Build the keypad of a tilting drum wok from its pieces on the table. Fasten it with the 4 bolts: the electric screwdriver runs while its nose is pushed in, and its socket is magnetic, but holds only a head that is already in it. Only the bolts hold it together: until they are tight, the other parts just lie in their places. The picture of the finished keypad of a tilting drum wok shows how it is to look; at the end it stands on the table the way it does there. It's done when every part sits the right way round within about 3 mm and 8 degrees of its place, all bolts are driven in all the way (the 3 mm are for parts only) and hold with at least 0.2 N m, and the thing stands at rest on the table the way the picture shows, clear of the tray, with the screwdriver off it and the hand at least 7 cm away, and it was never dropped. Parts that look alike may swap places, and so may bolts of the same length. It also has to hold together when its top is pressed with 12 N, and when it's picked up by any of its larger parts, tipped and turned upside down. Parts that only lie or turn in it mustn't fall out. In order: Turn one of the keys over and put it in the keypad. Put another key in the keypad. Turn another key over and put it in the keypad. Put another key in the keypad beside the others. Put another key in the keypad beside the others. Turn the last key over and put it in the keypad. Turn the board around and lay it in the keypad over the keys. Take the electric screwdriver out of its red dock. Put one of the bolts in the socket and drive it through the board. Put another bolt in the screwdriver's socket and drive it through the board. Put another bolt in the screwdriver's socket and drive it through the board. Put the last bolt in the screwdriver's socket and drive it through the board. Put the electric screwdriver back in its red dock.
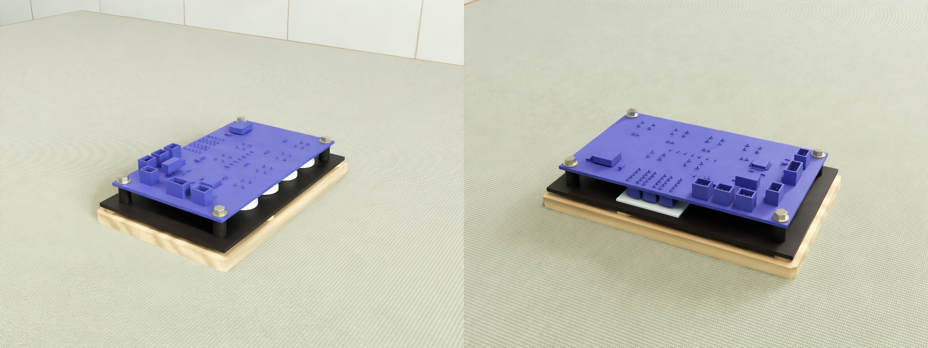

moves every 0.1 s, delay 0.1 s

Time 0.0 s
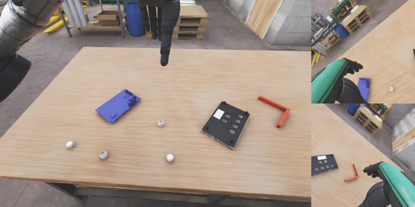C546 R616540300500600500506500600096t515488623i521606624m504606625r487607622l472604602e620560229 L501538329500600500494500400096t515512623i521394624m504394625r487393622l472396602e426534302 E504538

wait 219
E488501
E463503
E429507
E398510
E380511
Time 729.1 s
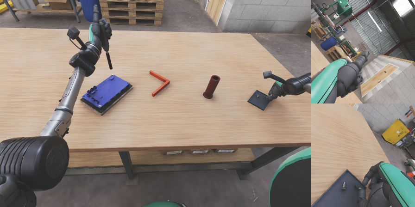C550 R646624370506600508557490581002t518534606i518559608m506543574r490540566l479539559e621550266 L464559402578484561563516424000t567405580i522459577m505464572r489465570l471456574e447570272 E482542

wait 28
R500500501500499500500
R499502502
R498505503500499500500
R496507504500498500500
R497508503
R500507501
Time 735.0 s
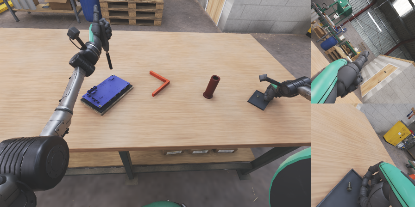C550 R643630373506599509554490583000t518540605i520555606m506543565r490541558l479540552e617557269 L461561402577484561563516424000t567405580i522459577m505464572r489465570l471456574e446572271 E482542

hold
Rm500501499r500501499l500501499
Rr500501499
hold
Ri502488493r500501499
hold
Rt502513493e492521495
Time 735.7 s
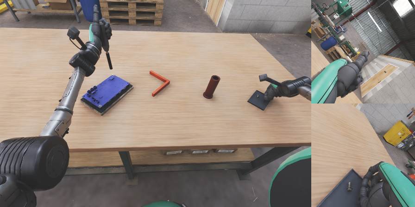C550 R646628373506599509555490583000t518540605i519555606m506545563r490542556l478542551e619555268 L464559402578484561563516424000t567405580i522459577m505464572r489465570l471456574e447570272 E482542

hold
hold
R501502499
R501501499
R501498498
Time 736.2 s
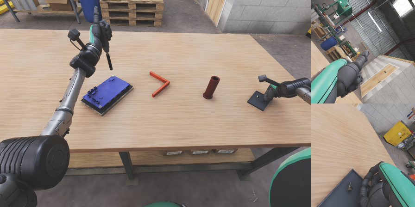C550 R643631374506599509554490583000t518540605i519554607m506545563r490543556l478542551e615563268 L461562402577484561563516424000t567405580i522459577m505464572r489465570l471456574e446572271 E482542

R501493499
R500488500i503488492
R500487500
R500490500
R500495500
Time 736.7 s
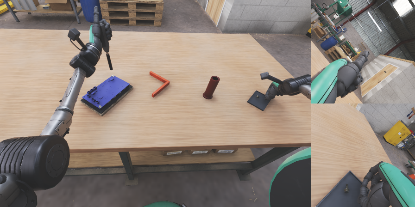C550 R643627373506600508554490583000t518540605i519555607m506545563r490543556l478542551e616561267 L461562402577484561563516424000t567405580i522459577m505464572r489465570l471456574e446572271 E482542

hold
hold
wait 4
R500499499
hold
hold
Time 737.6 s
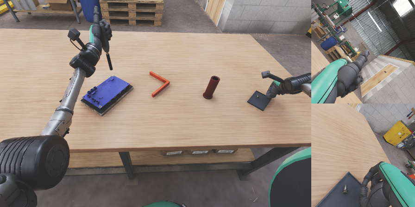C550 R643626373505600508554490583000t518540605i519555607m506545563r490543556l478542551e617560266 L461562402577484561563516424000t567405580i522459577m505464572r489465570l471456574e446572271 E482542

hold
hold
hold
hold
hold
hold
hold
hold
hold
Rt502512493
Ri503487491
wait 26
Rt502511493
hold
hold
hold
hold
hold
hold
hold
hold
hold
hold
hold
Rt502511494
hold
hold
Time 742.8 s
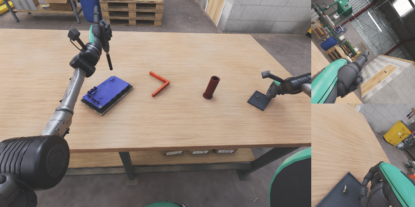C550 R643626373505600508554490583000t518540605i519554607m506545563r490543556l478542551e617560266 L461562402577484561563516424000t567405580i522459577m505464572r489465570l471456574e446572271 E482542

Ri503487490
hold
hold
hold
hold
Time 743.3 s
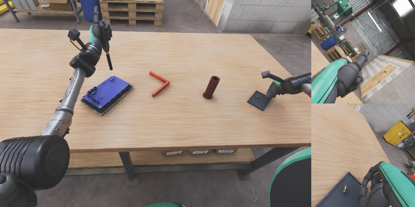C550 R643626373505600508554490583000t518540605i519554607m506545563r490543556l478542551e617560266 L461562402577484561563516424000t567405580i522459577m505464572r489465570l471456574e446572271 E482542

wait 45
Ri503487489
hold
hold
Rt502511495
hold
hold
hold
hold
hold
hold
hold
hold
hold
hold
hold
hold
hold
hold
hold
hold
hold
hold
hold
hold
hold
hold
hold
hold
hold
hold
R500499500
hold
R500498500
R499495499
